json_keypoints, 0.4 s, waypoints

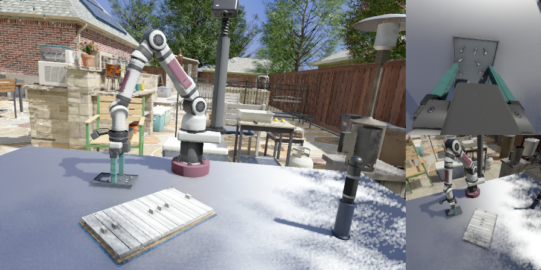R 195 -256 26, 0 -1 -100, 100 2 0, 71. Camera 1064 57 396, -98 -1 -21, -3 100 7
{"arm": {"points": [194.4, -254.7, 146.4, 149.4, -256.9, 26.3, 240.0, -255.0, 26.5]}}

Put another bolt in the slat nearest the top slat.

{"arm": {"points": [204.8, -239.4, 137.1, 155.8, -243.4, 16.8, 255.6, -236.4, 17.5]}}
